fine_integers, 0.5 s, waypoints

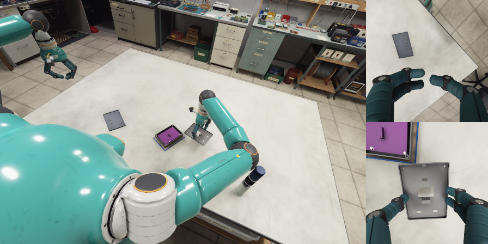R 531 -228 844, 0 -1 -100, 96 -26 0, 72, tips 0 -46 146, 12 44 147, -12 44 147. L 382 419 1052, 0 0 -100, -64 77 0, 8, tips 0 13 129, 12 -12 131, -12 -12 131. Base. Camera -33 -307 1530, 64 20 -74, 38 -92 8
53148,-22817,84353,24913,19028,-10,7242,0,-4554,14571,1152,4398,14658,-1151,4398,14652,38206,41939,105209,10672,-29534,-42,819,0,1314,12940,1151,-1184,13114,-1151,-1246,13090,0,0,0

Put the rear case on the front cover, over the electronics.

51962,-15802,85614,19075,24955,132,5754,0,-3864,14545,1152,3784,14640,-1151,3783,14632,38220,41967,105236,10672,-29537,-38,836,0,1331,12947,1152,-1193,13108,-1151,-1257,13083,-2,21,1
